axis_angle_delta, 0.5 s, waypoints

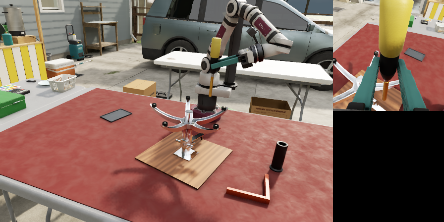R 315 68 360, 22 -92 -34, -97 -23 0, 29. Camera 1217 218 557, -86 -32 -40, -36 93 3

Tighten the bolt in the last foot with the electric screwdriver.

position: 2.7 6.6 -0.1; rotation: -0.06 0.00 1.00 7.1; gripper: 0.0
